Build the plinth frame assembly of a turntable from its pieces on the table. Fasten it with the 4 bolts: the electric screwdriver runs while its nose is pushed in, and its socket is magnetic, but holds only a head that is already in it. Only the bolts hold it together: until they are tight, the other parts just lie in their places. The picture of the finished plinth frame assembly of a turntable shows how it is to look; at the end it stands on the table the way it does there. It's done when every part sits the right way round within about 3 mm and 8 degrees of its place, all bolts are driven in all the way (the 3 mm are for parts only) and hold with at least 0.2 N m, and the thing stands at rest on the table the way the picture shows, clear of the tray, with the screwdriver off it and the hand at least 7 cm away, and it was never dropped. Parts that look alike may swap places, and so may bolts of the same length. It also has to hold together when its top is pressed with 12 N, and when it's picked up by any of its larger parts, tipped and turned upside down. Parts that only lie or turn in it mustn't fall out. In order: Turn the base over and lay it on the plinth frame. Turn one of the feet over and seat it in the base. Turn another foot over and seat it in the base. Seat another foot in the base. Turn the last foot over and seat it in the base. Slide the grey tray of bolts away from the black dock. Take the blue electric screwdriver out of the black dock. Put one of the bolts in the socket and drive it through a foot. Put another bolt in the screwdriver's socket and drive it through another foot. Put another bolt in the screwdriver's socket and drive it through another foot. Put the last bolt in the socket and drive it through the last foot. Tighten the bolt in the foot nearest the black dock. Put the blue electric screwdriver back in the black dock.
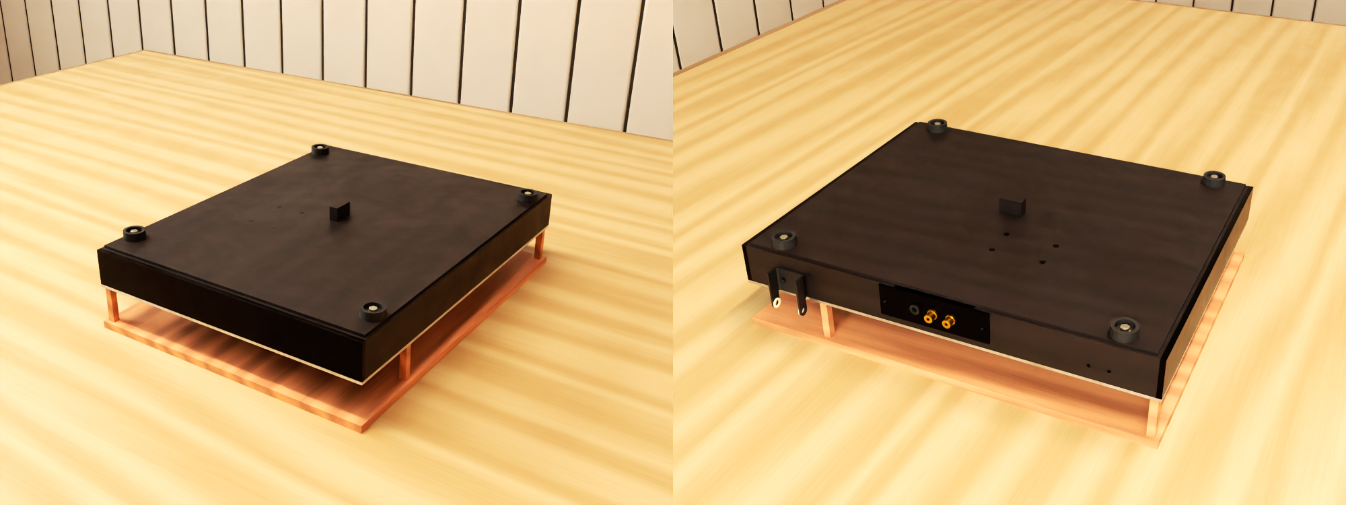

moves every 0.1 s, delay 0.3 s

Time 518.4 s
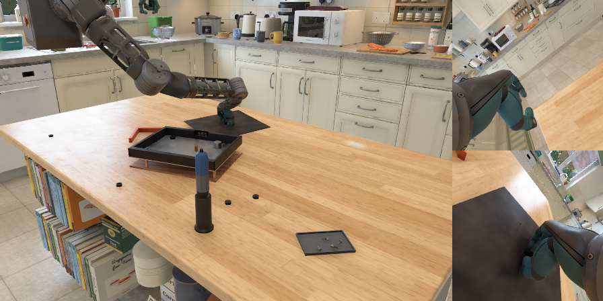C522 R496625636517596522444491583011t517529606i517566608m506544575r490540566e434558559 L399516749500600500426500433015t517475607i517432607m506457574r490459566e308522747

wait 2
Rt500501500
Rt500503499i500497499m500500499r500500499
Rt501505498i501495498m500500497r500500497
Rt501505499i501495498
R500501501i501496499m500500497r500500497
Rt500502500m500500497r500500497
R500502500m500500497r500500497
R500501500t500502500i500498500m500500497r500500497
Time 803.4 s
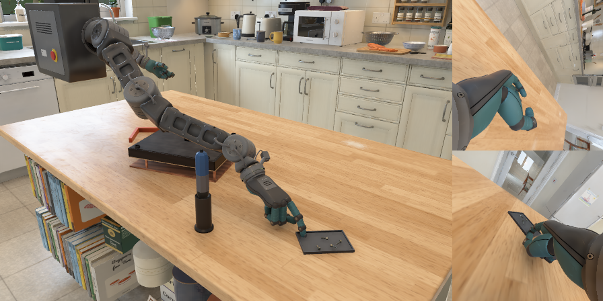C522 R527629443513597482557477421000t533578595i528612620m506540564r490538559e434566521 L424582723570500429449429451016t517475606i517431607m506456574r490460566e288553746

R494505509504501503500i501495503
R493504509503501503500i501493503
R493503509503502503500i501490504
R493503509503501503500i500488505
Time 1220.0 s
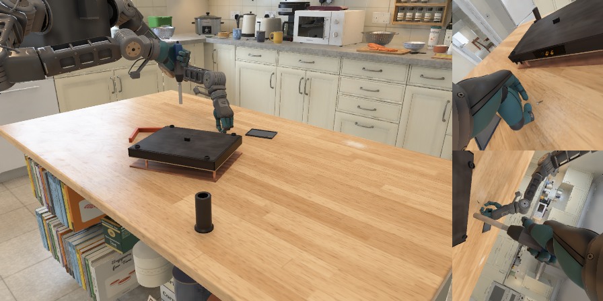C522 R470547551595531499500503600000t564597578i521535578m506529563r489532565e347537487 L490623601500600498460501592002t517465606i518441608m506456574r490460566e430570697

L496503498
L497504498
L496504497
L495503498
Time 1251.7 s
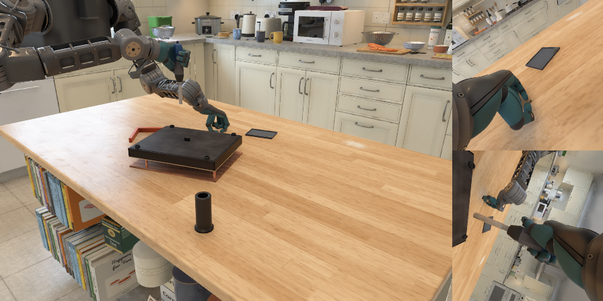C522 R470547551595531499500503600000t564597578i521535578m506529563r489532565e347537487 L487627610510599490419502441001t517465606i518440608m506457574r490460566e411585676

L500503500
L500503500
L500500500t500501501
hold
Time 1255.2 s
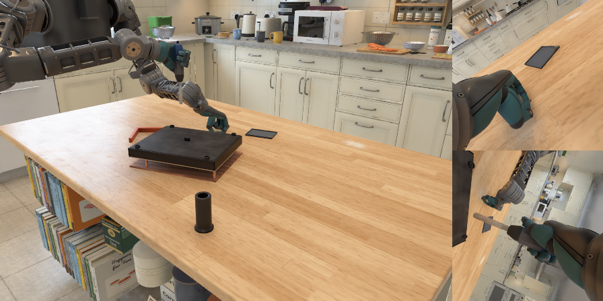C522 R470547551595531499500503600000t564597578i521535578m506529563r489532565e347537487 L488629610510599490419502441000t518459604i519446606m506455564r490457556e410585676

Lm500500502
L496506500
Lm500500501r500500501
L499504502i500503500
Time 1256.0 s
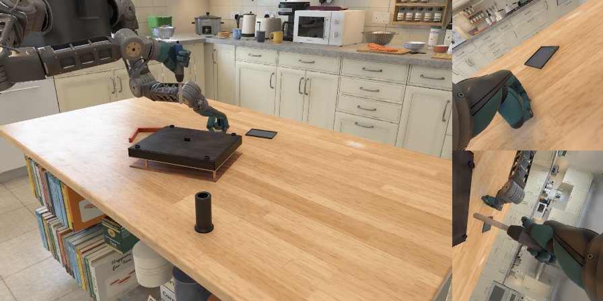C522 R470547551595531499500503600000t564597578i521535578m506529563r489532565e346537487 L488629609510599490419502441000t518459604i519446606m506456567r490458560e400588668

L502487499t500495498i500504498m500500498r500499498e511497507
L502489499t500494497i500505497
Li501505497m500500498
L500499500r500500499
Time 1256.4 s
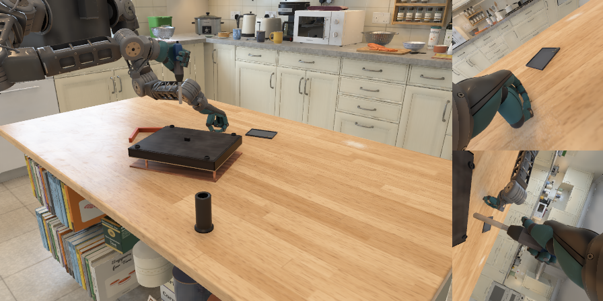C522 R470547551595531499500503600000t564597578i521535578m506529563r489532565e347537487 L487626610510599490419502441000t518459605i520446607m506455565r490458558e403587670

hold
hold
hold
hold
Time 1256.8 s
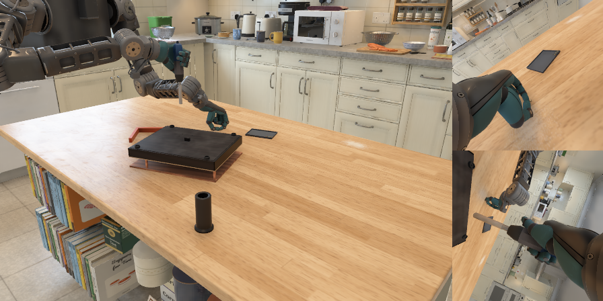C522 R470547551595531499500503600000t564597578i521535578m506529563r489532565e347537487 L487624609510599490419502441000t518459605i519446607m506455563r490457557e405587671

hold
hold
hold
hold
hold
hold
hold
hold
hold
Lt501494497
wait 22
R501500500 L500499500499500500500e502499503
R503500501503501501500 L498495499498501500500e504499508
R506502504506501502500 L497491498495503499500e504499513
R512504507509502503500 L496488498492505499500e502499519
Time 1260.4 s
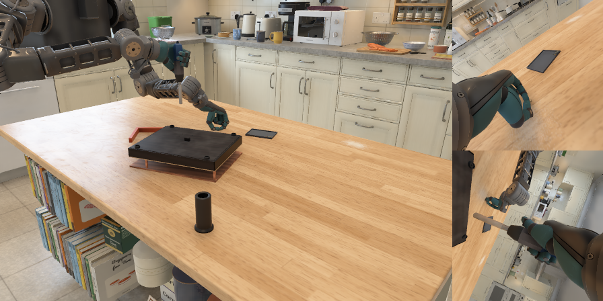C522 R470547551595531499500503600000t564597578i521535578m506529563r489532565e347537487 L487624610510599490419502441000t518459605i519446607m506455563r490457556e405587671

R516506509512503504500 L495486498489506499500
R520508512516504505500 L494485498486508498500e486503519
R521510514518505505500 L493486498483509498500
R522512516519505506500 L492487498483509498500
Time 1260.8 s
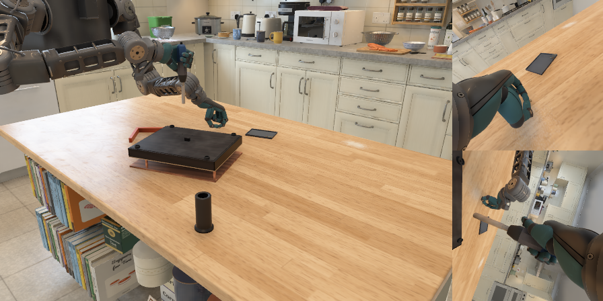C522 R474549553594534500502494600000t564597578i521535578m506529563r489532565e349539488 L486620608510598481416498445000t518459605i519446607m506455563r490457556e406587676

R522513517519505506500 L493487498483509497500
R523515517519505505500 L494488497483509497500
R520518518518504505500 L493489497483509498500
R517520519516504504500 L492488496483509498500
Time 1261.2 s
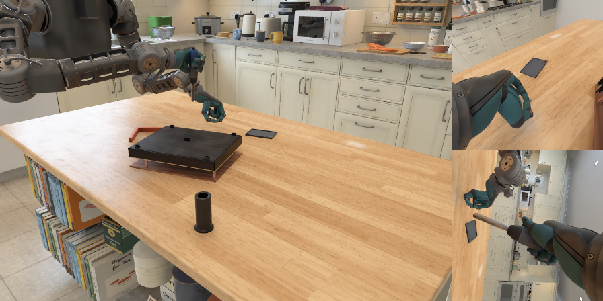C522 R482553559591540504510469595000t564597578i521535578m506529563r489532565e356545493 L483614607509591459410490457000t518459605i519446607m506455563r490457556e400588684

R513520519514503504500 L492488496483509497500
R509520517510502503500 L492488496483509497500
R505518514506502502500 L493488496483510497500
R502513510 L494488496483510498500
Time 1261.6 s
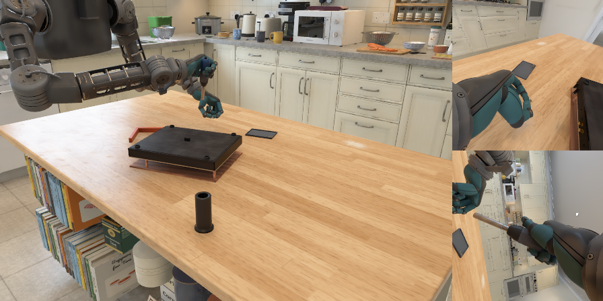C522 R490561567589544509518448584000t564597578i521535578m506529563r489532565e363554502 L480609604506578438405485472000t518459605i519446607m506455563r490457556e395587694

R500507507 L495487496483509498500
R500503503 L495485494484508498500
L496485493487506498500e507492516
L498486491491505499500
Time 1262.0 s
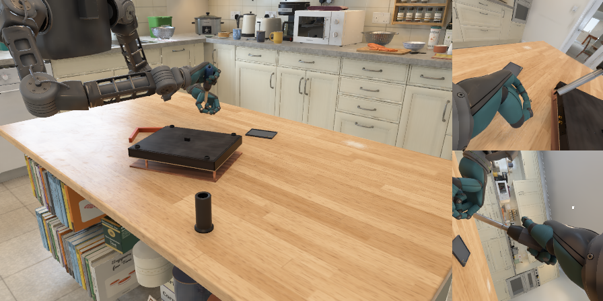C522 R492567572588546510520442579000t564597578i521535578m506529563r489532565e364560508 L477604602500564423402484487000t518459605i519446607m506455563r490457556e392584703

L499488490494503499500
L500490491
L500493493498501500500
L500496497
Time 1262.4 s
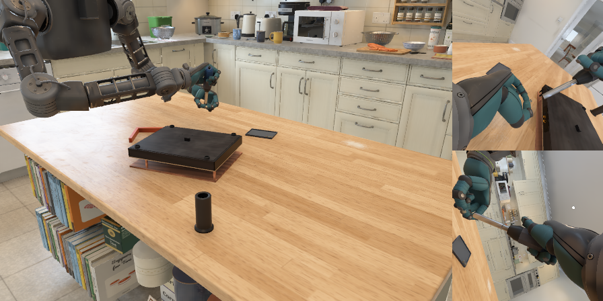C522 R492568573588546510520442579000t564597578i521535578m506529563r489532565e364560509 L475598599493549413401485499000t518459605i519446607m506455563r490457556e394581709

hold
hold
Lt502494497
hold
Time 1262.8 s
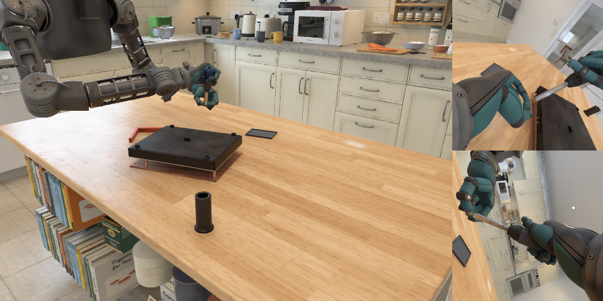C522 R492568573588545510520443579000t564597578i521535578m506529563r489532565e364560509 L475594596492546411401485501000t518459605i519446607m506455563r490457556e396581708

hold
hold
hold
hold
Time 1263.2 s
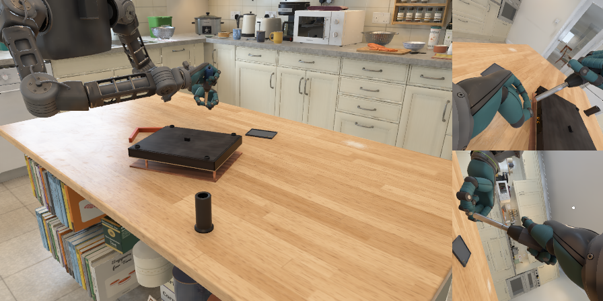C522 R492568573588546510520443579000t564597578i521535578m506529563r489532565e364560509 L475594596492546411401485501000t519459605i519446607m506455563r490457556e396581708

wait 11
Lt500494496
hold
hold
hold
hold
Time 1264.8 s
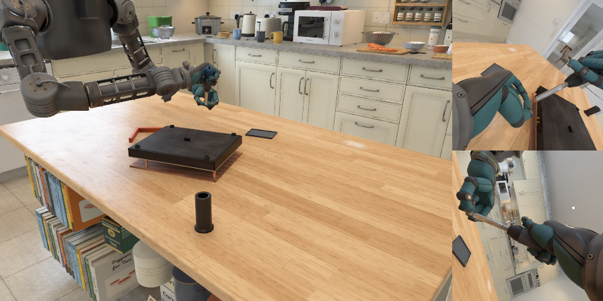C522 R492568573588546510520443579000t564597578i521535578m506529563r489532565e365560509 L475594596492546411401485501000t519459605i519446607m506455563r490457556e396581708

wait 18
L500499499
L500498498499499501500
L500497497497498502500
L499496496495496503500
L498495496495496503500
L498496496496497503500
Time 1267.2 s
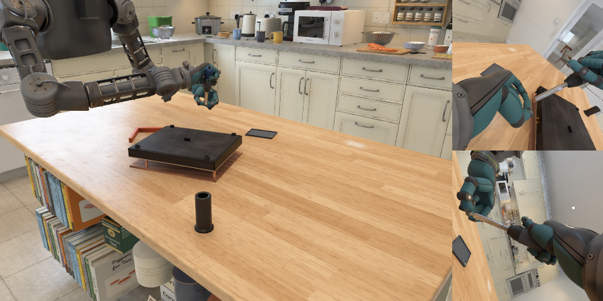C522 R492568573588546510520443579000t564597578i521535578m506529563r489532565e365560509 L475594596492546411401485501000t519459605i519446607m506455563r490457556e395582708

L500497497
Li500505497
L501498499
L501499499i501505498
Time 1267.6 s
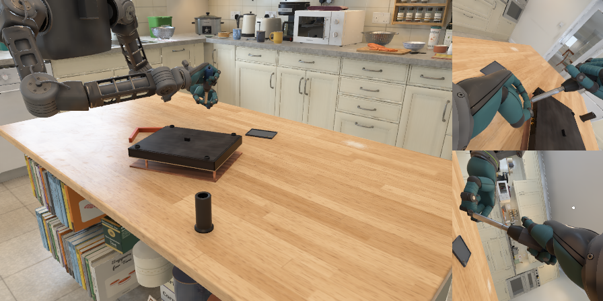C522 R492568573588546510520443579000t564597578i521535578m506529563r489532565e364560509 L474592595495539408402481497000t519459605i519446607m506455563r490457556e392584705

hold
hold
L500500499
L499500499
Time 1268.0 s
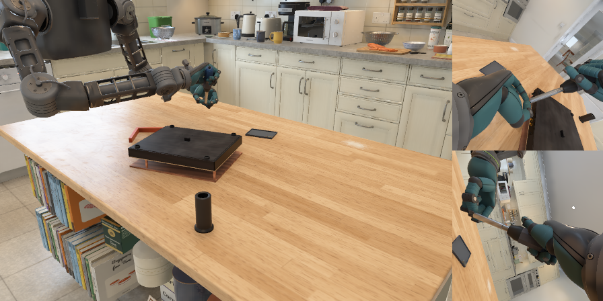C522 R492568573588546510520442579000t564597579i521535578m506529563r489532565e365560509 L475592594495539408402480497000t518459605i519446607m506455563r490457556e392584704

L499499500
Ri501500495 L499499501
L500499501
L502499501
Ri500500495 L503499500
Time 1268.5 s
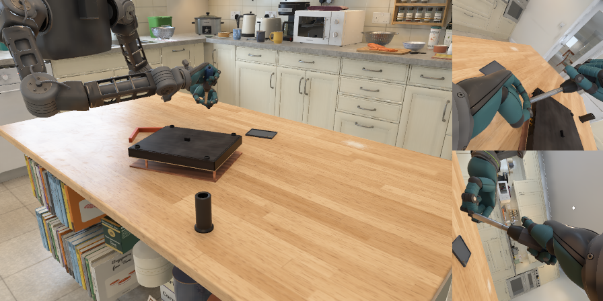C522 R492568573588546511520443579000t564597579i521534578m506529563r489532565e364560508 L474592594495539408402480497000t518459605i519446607m506455563r490457556e392584704

L502500499
hold
L499500498
hold
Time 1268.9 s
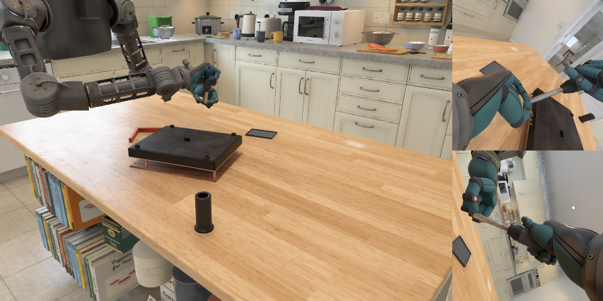C522 R492568573588546511520442579000t564597578i521534578m506529563r489531565e365560508 L475591594495539408402480497000t518459605i519446607m506455563r490457556e392584704

L499499499i501505497
hold
hold
L501499500
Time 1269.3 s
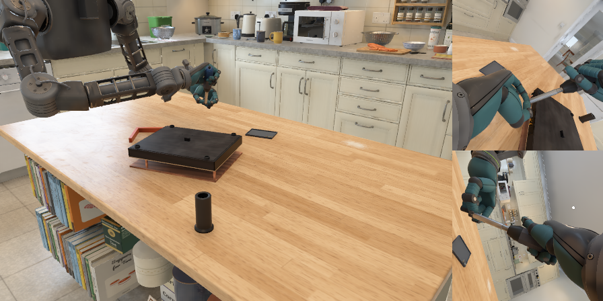C522 R492568573588546510520443579000t564597578i521534578m506529563r489531565e365560509 L475592594495539408402480497000t518459605i519446607m506455563r490457556e392584704

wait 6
Lt502494496
hold
hold
hold
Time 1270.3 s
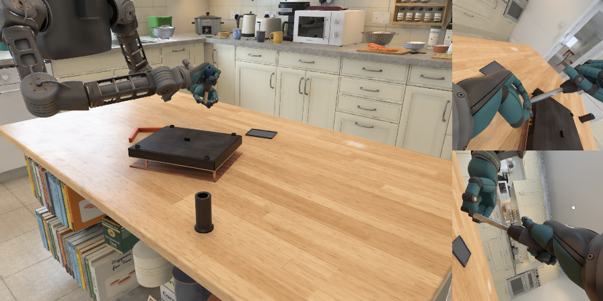C522 R492568573588546511520442579000t564597578i521534577m506529563r489531565e365560508 L475591594495539408402480497000t518459605i520446607m506455563r490457556e392584704

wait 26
L500499499
L500498498
hold
L500497497
Rm500503495 L500496496t502494497
L500495496
L500494495499500500500
L501494495
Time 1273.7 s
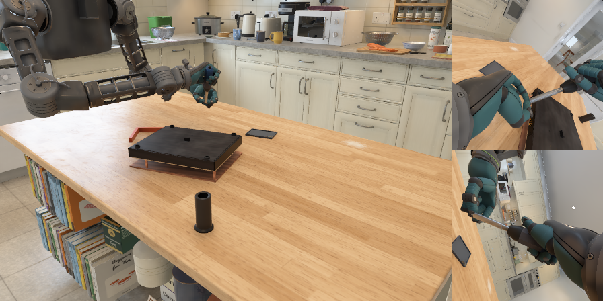C522 R492568573588546511520442579000t564597578i521534577m505529563r489531565e365560508 L475591594495539408402480497000t518459605i520446607m506455563r490457556e392584703

L501494495
hold
hold
hold
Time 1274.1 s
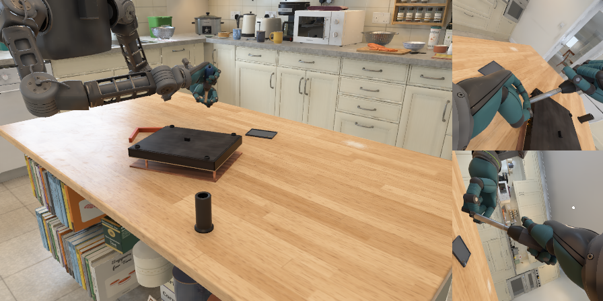C522 R492567572588546511520442579000t564597578i521534577m505529563r489531565e365560508 L475590593495539408402480497000t518459605i520446607m506455563r490457556e392584702

hold
hold
hold
hold
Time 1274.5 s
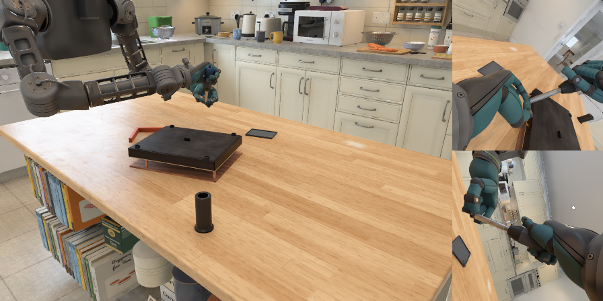C522 R492567572588546511520442579000t564597578i521534577m505529563r489531565e365560508 L475590592495539408402480497000t518459605i520446607m506455563r490457556e393585702

Lt503494496
hold
hold
Lt503494497
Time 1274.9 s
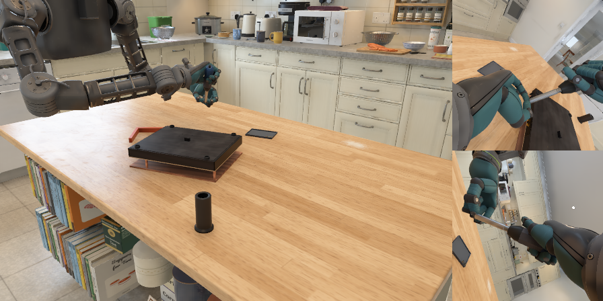C522 R492567572588546511520443579000t564597578i521534577m505529563r489531565e365560508 L475590592495539408402480497000t518459605i520446607m506455563r490457556e392585702

Ri500500495
hold
hold
hold
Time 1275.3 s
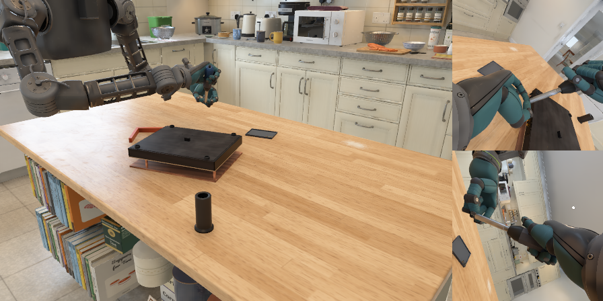C522 R492567572588546511520442579000t564597578i521534577m505529563r489531565e365560508 L475590592495539408402480497000t518459605i520446607m506455563r490457556e392585702

hold
hold
hold
hold
